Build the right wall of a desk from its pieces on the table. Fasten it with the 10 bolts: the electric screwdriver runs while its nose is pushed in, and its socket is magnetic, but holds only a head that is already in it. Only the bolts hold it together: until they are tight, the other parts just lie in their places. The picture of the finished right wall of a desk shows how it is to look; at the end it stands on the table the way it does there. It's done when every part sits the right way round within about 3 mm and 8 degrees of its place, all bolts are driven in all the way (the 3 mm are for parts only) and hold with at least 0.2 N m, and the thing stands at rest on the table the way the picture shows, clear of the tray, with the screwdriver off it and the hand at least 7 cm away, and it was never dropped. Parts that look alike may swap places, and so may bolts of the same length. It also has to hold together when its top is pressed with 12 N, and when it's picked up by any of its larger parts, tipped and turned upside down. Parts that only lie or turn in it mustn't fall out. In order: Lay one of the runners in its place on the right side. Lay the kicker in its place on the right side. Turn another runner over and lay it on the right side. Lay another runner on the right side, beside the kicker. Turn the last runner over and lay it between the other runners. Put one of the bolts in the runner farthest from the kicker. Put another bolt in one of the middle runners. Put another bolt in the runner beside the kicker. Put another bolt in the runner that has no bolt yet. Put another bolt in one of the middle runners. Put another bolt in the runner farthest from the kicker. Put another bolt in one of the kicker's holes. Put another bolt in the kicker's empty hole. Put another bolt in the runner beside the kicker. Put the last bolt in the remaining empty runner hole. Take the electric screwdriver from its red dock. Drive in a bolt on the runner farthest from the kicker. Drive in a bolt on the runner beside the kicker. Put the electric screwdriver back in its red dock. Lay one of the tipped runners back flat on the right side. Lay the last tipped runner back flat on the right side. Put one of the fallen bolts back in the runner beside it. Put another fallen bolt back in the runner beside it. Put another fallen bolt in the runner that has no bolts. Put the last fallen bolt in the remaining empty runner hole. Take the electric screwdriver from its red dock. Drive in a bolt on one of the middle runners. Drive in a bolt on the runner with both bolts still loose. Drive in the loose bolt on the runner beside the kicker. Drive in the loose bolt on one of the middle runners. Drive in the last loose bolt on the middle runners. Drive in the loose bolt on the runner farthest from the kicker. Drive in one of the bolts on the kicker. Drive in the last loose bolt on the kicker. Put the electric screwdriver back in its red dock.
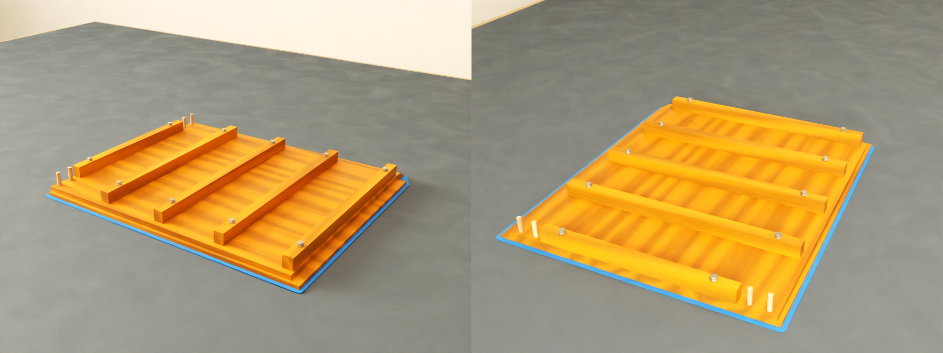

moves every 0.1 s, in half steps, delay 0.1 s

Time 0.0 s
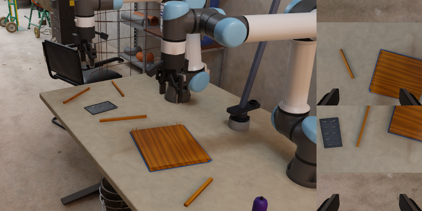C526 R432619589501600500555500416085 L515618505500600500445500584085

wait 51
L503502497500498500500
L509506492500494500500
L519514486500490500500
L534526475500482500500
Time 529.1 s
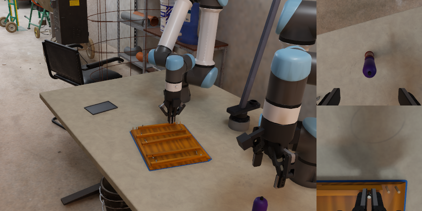C526 R524690604501600500592500538006 L571628416500600500469500595083

R500500500501410501500
R500500500500410503500
R500500500500412500500
R500498500500412500500
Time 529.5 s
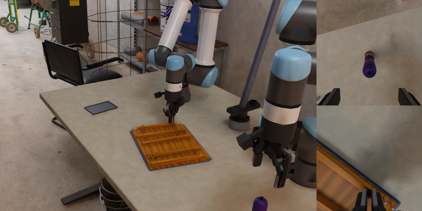C526 R524690604500600500548500588006 L571628416500600500469500595083

R500498500500412500500
R500498500500412500500
R500498500500410500500
R500500500500414500500
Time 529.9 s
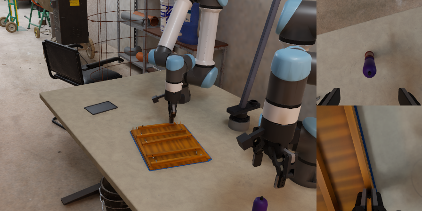C526 R524690604500600500484500599006 L571628416500600500469500595083

R500498500500444500500
hold
R500498500500496500500
hold
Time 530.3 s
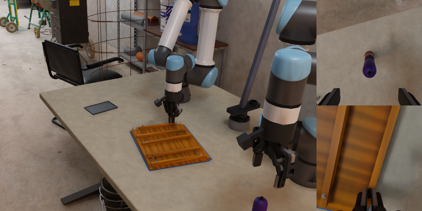C526 R524690604500600500445500584006 L571628416500600500469500595083

hold
hold
hold
hold
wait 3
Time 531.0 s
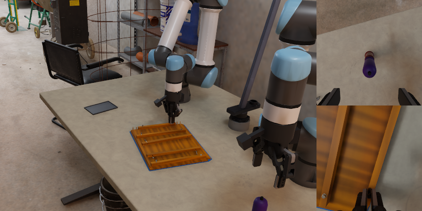C526 R524690604500600500445500583006 L571628416500600500469500595083

hold
hold
hold
hold
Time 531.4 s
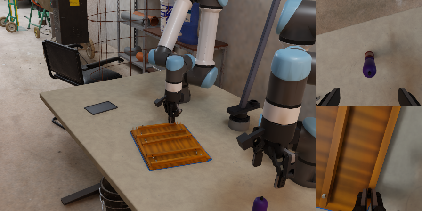C526 R524690604500600500445500583006 L571628416500600500469500595083

hold
hold
hold
hold
hold
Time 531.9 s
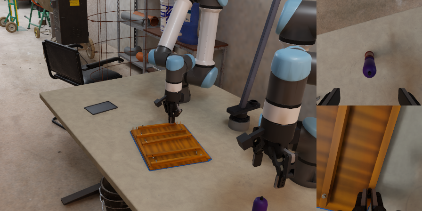C526 R524690604500600500445500583006 L571628416500600500469500595083

hold
hold
hold
hold
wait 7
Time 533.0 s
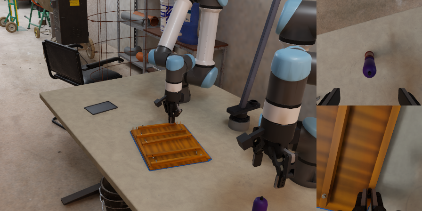C526 R524690604500600500445500583006 L571628416500600500469500595083

hold
hold
hold
hold
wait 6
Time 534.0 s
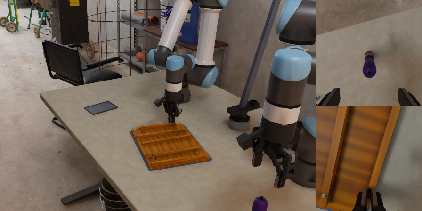C526 R524690604500600500445500583006 L571628416500600500469500595083

hold
hold
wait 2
R500500500500500500514
R500500500500500500507
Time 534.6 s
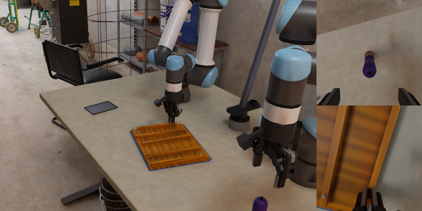C526 R524690604500600500445500583006 L571628416500600500469500595083

hold
hold
R500500500500506500500
R499498501500540500500
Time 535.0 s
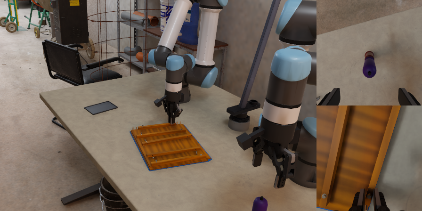C526 R524690604500600500445500583013 L571628416500600500469500595083

R499496501500574500500
R500496500500590500500
R501498499500592500500
R501496501500592500500
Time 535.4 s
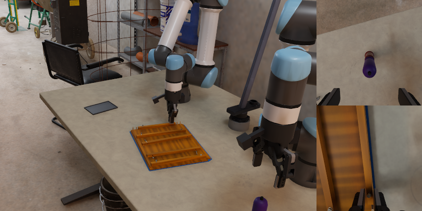C526 R524689604500600500488500599013 L571628416500600500469500595083

R501496501500592500500
R500496500500592500500
R500498500500592500500
R500500500500592500500
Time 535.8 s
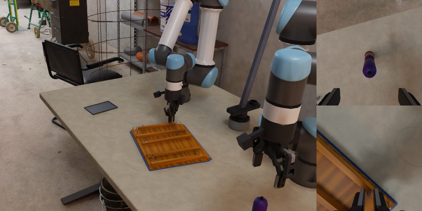C526 R524689604500600500555500584013 L571628416500600500469500595083

R500500500499592499500
R500500500499592499500
R500500500500592500500
R500500500500592500500
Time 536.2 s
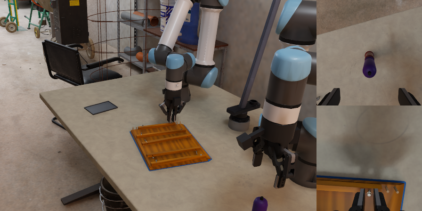C526 R524689604500600500596500529013 L571628416500600500469500595083

R500498500500590500500
R500498500500592500500
R500500500500592500500
R500502500499592499500
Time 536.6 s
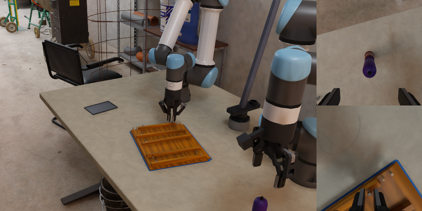C526 R524688604500600500592500461013 L571628416500600500469500595083

R500500500499594499500
R500500500500592500500
R500500500500584500500
R500500500500552500500
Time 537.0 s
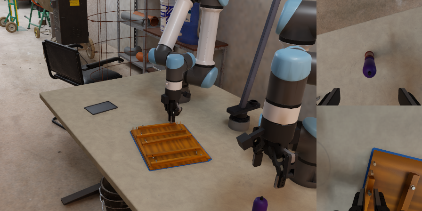C526 R524689604500600500545500411013 L571628416500600500469500595083

R500500500500518500500
hold
hold
hold
hold
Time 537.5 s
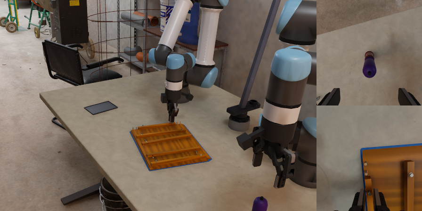C526 R524689604500600500523500403013 L571628416500600500469500595083

hold
hold
hold
R500500500500500500487
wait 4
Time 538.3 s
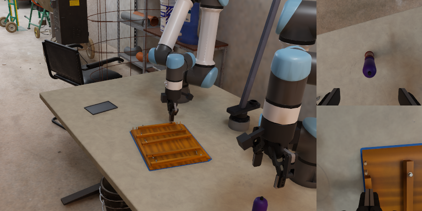C526 R524688604500600500523500403000 L571628416500600500469500595083

R500502500500490500500
R500502500500474500500
R500502500500464500500
R501504501500464500500
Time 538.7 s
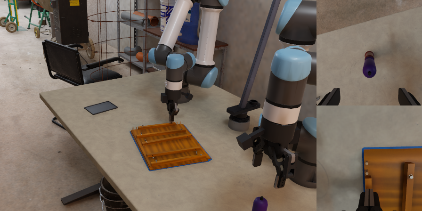C526 R524688604500600500532500405000 L571628416500600500469500595083

R501504501500464500500
R501504501501462499500
R501504501501462499500
R500504500500462500500
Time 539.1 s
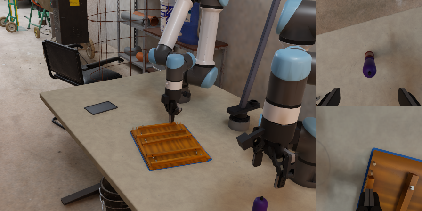C526 R524688604500600500557500418000 L571628416500600500469500595083

R499502501501462501500
R499502501501462501500
R501502501500462500500
R501502501500464500500
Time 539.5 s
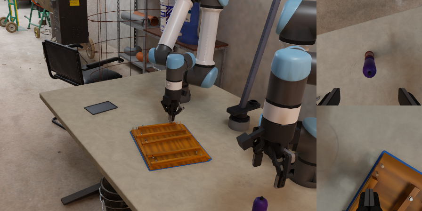C526 R524688604500600500577500437000 L571628416500600500469500595083

R500502500500464500500
R499502501500462500500
R499502501500462500500
R500502500500462500500
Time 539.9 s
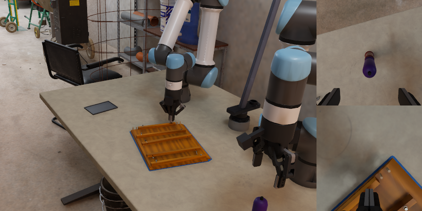C526 R524688604500600500592500460000 L571628416500600500469500595083

R500502500500462500500
R500502500500462500500
R500502500501464501500
R499502501501464501500
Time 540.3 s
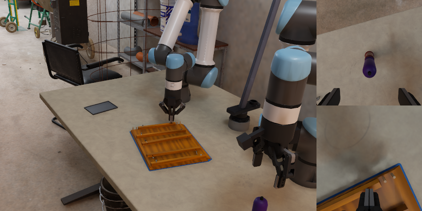C526 R524688604500600500599500487000 L571628416500600500469500595083

R500502503500474500500
R500502503500488500500
R500500500500506500500
hold
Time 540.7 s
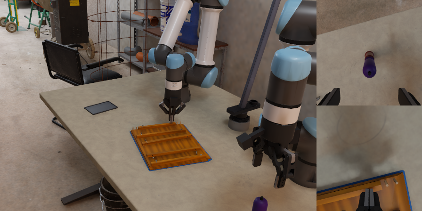C526 R524688604500600500600500506000 L571628416500600500469500595083

hold
hold
hold
hold
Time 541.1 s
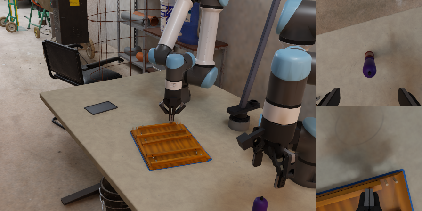C526 R524688604500600500600500502000 L571628416500600500469500595083

hold
hold
hold
hold
hold
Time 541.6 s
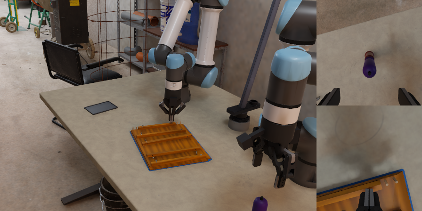C526 R524688604500600500600500502000 L571628416500600500469500595083

hold
hold
hold
hold
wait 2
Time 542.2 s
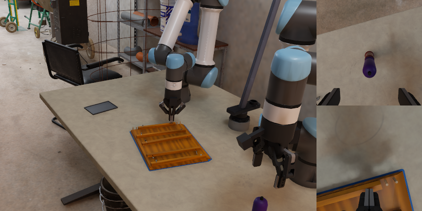C526 R524688604500600500600500502000 L571628416500600500469500595083

hold
hold
hold
hold
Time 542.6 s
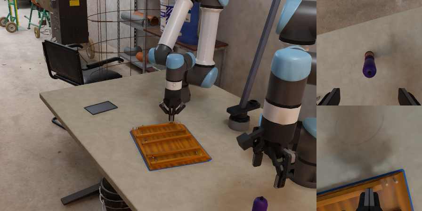C526 R524688604500600500600500502000 L571628416500600500469500595083

hold
hold
hold
hold
hold
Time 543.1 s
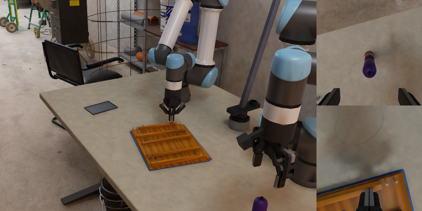C526 R524688604500600500600500502000 L571628416500600500469500595083

hold
hold
hold
hold
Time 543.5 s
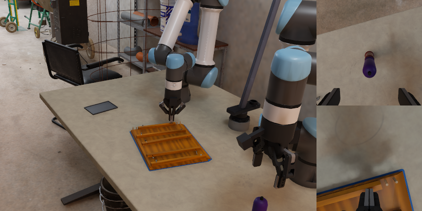C526 R524688604500600500600500502000 L571628416500600500469500595083

hold
hold
hold
hold
hold
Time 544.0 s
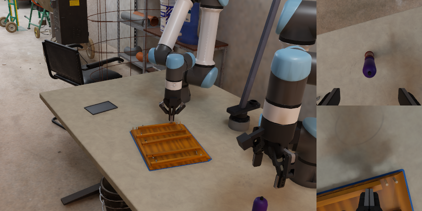C526 R524688604500600500600500502000 L571628416500600500469500595083

hold
hold
hold
hold
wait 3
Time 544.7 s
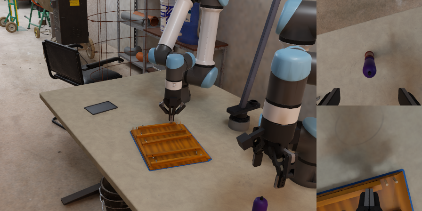C526 R524688604500600500600500502000 L571628416500600500469500595083

hold
hold
hold
hold
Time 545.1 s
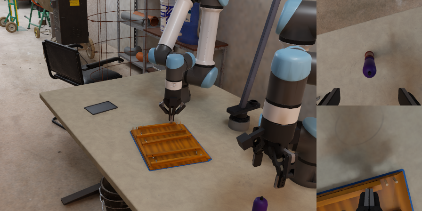C526 R524688604500600500600500502000 L571628416500600500469500595083

hold
hold
hold
hold
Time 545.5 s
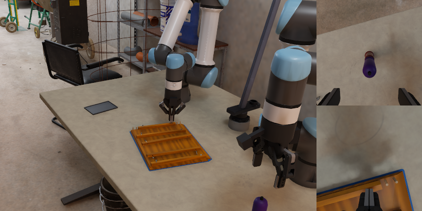C526 R524688604500600500600500502000 L571628416500600500469500595083

R500498500
R500490500
R500482497500502500514
R502472490500506500506
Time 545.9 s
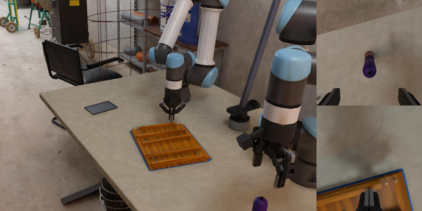C526 R524687604500600500600500502000 L571628416500600500469500595083

R503468482500512500507
R503470468500520500500
R507478459501526499517
R510486451501532499500
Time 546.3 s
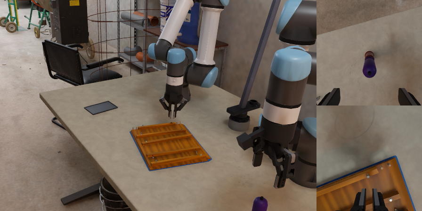C526 R525681599500600500599500490017 L571628416500600500469500595083

R510490445500536500509
R512490444499536499500
R512488444499536499509
R512488444497536500500
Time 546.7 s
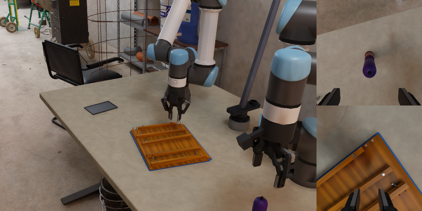C526 R527678587500600501593500464036 L571628416500600500469500595083

R513490443499536501509
R512492444500536500500
R512492444499536499509
R511490443499536499500
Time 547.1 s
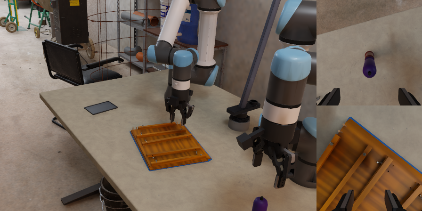C526 R529676574499600501580501440055 L571628416500600500469500595083

R512490444499536499508
R510490445499536499500
R510490445497536500509
R512490444497538500500
